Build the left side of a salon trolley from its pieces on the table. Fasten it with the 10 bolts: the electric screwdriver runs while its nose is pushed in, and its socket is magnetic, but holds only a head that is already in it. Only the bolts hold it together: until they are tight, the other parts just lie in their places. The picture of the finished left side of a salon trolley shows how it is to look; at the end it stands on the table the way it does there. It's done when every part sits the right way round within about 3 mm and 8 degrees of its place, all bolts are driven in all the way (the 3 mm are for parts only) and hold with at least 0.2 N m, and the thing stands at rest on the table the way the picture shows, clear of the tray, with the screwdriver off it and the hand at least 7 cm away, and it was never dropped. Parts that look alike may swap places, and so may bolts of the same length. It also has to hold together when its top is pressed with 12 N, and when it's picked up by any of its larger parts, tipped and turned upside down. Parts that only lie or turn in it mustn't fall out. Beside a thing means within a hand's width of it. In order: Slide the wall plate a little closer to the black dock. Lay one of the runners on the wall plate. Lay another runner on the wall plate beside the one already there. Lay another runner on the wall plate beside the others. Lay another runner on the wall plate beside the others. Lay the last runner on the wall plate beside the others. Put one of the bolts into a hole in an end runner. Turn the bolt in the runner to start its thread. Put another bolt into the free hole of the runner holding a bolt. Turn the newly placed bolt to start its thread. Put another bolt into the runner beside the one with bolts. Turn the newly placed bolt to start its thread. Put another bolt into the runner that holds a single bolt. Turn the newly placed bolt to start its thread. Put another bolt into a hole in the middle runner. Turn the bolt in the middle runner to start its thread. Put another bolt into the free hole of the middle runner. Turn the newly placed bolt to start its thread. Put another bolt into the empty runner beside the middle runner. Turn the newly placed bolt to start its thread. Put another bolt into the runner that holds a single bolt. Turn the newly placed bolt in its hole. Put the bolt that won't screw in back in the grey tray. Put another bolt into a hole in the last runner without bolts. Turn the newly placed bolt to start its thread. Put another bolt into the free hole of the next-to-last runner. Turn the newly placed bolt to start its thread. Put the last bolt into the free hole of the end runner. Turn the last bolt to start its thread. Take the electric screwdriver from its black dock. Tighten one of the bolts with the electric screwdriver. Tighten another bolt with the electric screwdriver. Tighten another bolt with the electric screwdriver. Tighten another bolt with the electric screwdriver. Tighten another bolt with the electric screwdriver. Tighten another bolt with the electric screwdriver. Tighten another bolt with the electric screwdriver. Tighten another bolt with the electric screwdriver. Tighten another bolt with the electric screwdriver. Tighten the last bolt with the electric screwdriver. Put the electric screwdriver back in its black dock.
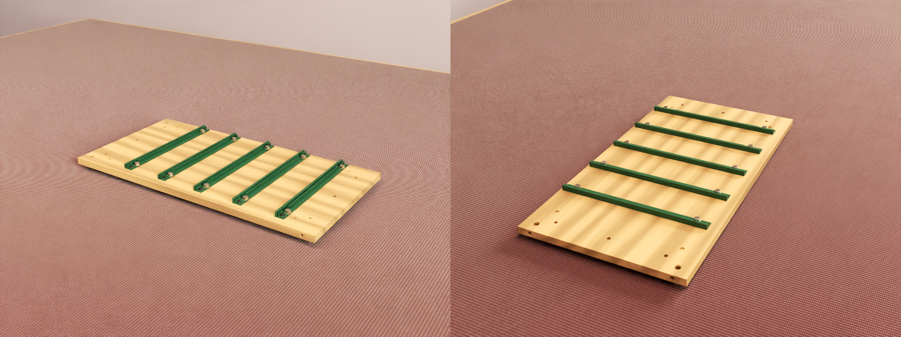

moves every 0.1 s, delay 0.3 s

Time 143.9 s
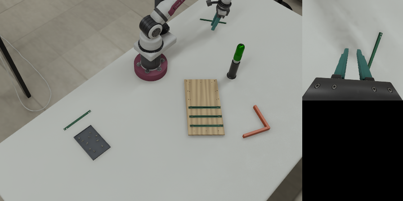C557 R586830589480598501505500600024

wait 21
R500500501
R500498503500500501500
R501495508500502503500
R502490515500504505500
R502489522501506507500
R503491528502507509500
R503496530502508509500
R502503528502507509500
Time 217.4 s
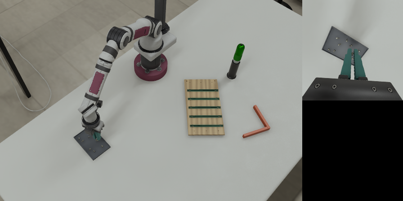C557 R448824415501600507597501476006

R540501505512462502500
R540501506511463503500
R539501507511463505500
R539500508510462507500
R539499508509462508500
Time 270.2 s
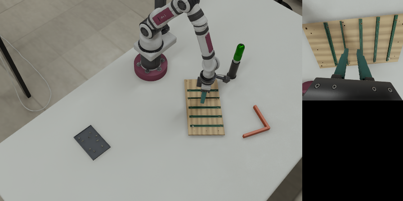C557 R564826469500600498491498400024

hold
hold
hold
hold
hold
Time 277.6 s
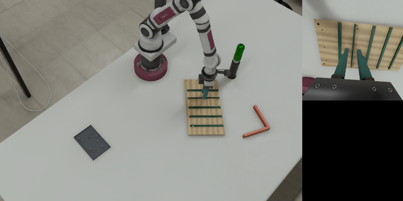C557 R565828472500600500502500400024

R501504498
R501503498
R500502497
R500501496
R500500496
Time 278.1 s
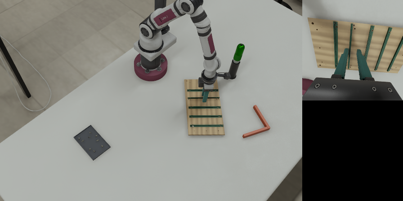C557 R566830470500600500502500400024

R500500496
R500500496
R500500496
hold
R500499500
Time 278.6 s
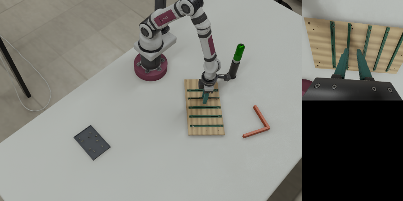C557 R566830468500600500502500400024

R500498502
R500497505
R500498507
R499499508
R499500507
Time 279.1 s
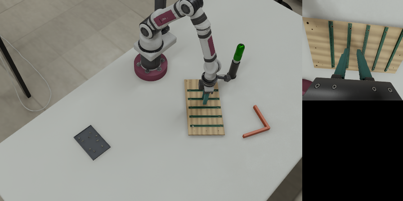C557 R566830468500600499502499400024

R500500505
hold
hold
hold
hold
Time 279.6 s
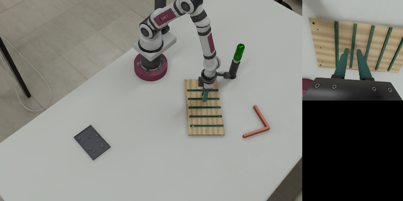C557 R565830471500600499502499400024

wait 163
R500499500
R500497500
R497493498
R494489496500501500500
R486489492500504500500
R477492487500506500500
R468497481500508501500
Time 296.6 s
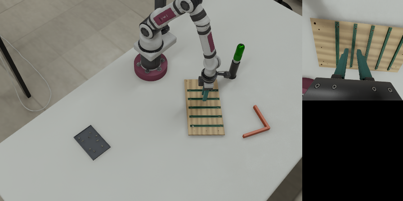C557 R565827471500600500502500400024

R461500477500510501486
R457501475500512502500
R456500473500512502500
R456499472499511502500
R457500472499511502500
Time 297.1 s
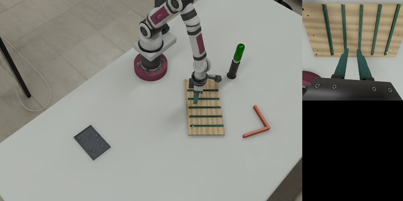C557 R552825463500600500490500400024

R457500471499512503500
R457500470500512503500
R457501469500512502500
R457501470499511502500
R457501471499511503500
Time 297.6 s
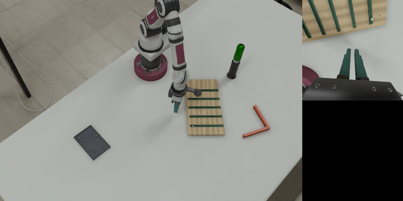C557 R530825449499600501469500405010

R456501472500512503500
R456501472500512502500
R456501473499511502500
R455502475499511502500
R453504476500512502500
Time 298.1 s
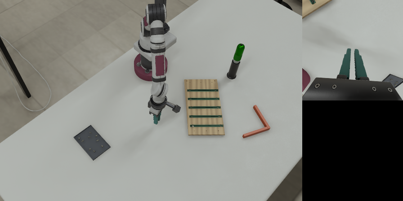C557 R505825433498600503448501414010

R453504477500512502500
R452504478500512502500
R452505480500511502500
R452506482500511502500
R452506483500511502500
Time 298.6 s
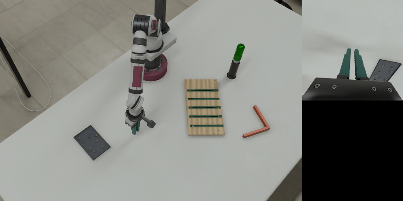C557 R484826422497600504433501426010

R453506485500511502500
R459506488499510502500
R467505491499508502500
R478503494500505501500
R487502496
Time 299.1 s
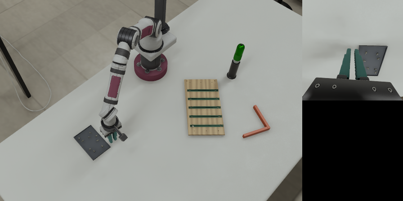C557 R457829412497600506418501442010

R494501498499501501500
hold
hold
hold
hold
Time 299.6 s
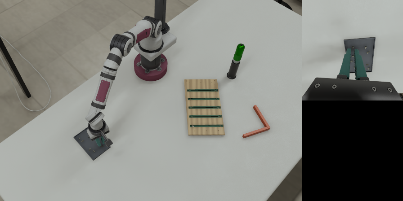C557 R449830410496600506415500448010

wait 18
R501502498
R503505496500499500500
R505507494
R505507493500499500500
R504507494500499500500
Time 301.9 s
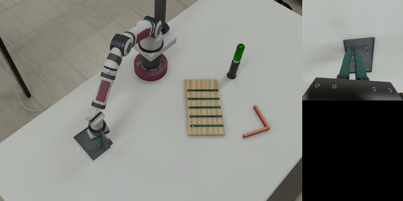C557 R449831409496600505415499447010

R502506497
R500505499
R499504500
R499503501
hold
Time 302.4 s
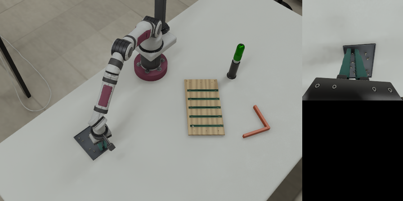C557 R451835407496600506416500446010

hold
R500501500500500500490
hold
hold
hold
hold
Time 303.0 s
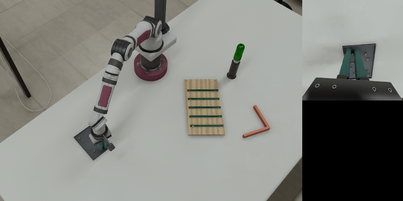C557 R450835407496600505416499446010

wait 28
R500499500
R501496500
R504488501500496500500
R507480501499491499500
R513478502498483498500
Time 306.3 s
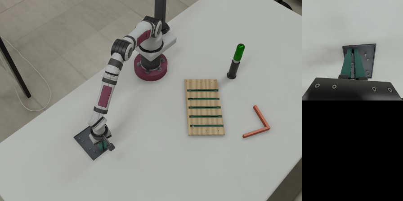C557 R450835407496600505416499446006

R520481503497475496500
R526487503496468494500
R530494504496463493500
R531498505497461492500
R532500506498461491500
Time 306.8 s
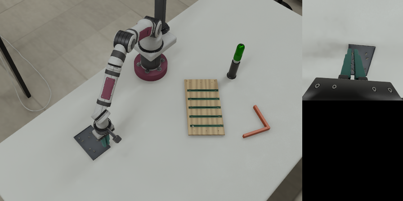C557 R457826408498600500435499424006

R532500506499461491500
R532500506500460491500
R532500506501460491500
R533500506502460491500
R532501507504461492500
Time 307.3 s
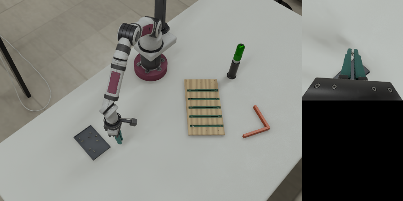C557 R473824411512599499498499400006

R531500508505461492500
R531500508506461493500
R531500507506461493500
R531501506507461494500
R531501506507461496500
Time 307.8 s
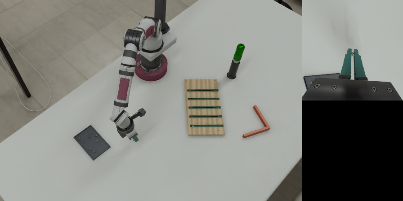C557 R490824415520596518565500424006

R530501507507462497500
R530501507508462498500
R530501507509462499500
R531500507508461501500
R531500507508461502500
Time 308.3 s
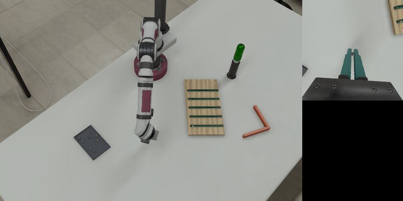C557 R504824418508592539598500478006

R531501506508461503500
R531501506507461503500
R530500507506462504500
R530500507506462506500
R531500506505462507500
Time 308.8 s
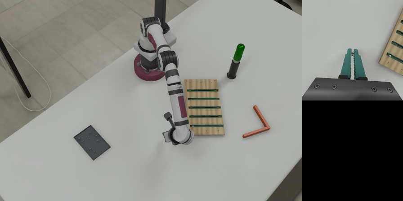C557 R522825421470583546584501553006

R531500506504461507500
R531500507503461507500
R531500506501462507500
R531500505500462507500
R531500505499462507500
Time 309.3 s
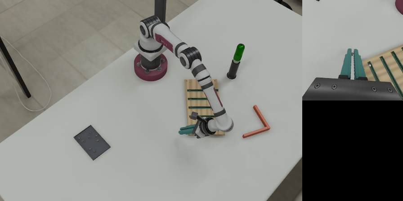C557 R538824424436574519529500596006

R531500505499461508500
R531500505497461507500
R531500505496462507500
R531500507495462506500
R531500507495461505500
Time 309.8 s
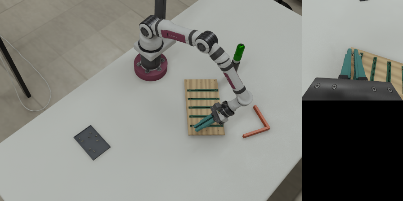C557 R554824427429564469460500592006

R531500507494461504500
R530500507493462504500
R527501506493465503500
R525503506494468502500
R519506505495475500500
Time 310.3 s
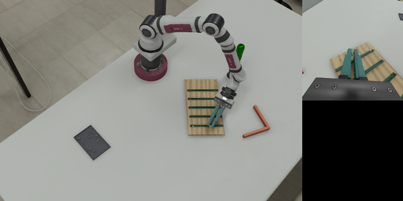C557 R571824430463552423410500543006

R513508503497484500500
R507507501499492500500
R503505500499496500500
hold
R500500500500500500500
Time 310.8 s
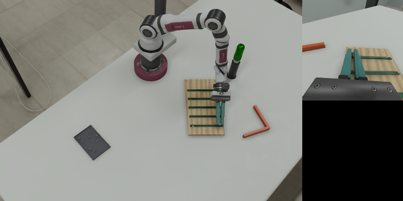C557 R580827433498544410400500502006

hold
R500500500
hold
hold
hold
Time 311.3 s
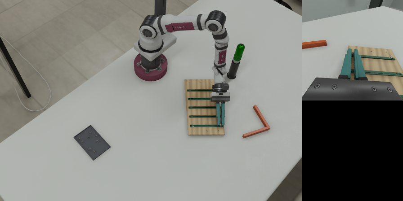C557 R581828433501544410400500499006

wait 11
R500499499
R501498498499500500500
hold
R501501500
hold
R500502500
hold
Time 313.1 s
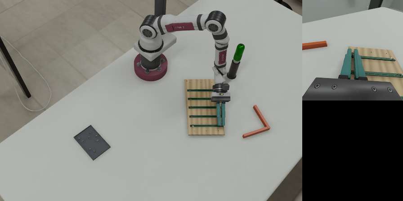C557 R581828432501543410400500499006

R500502500
hold
hold
hold
hold
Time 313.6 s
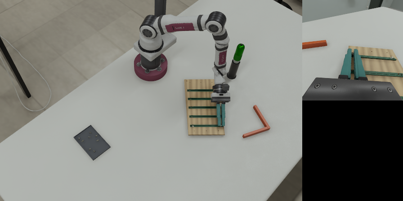C557 R581829432501543410400500499006

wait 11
R500501500
R500502500
R500503499
hold
R500501500
R501501499
R501501500
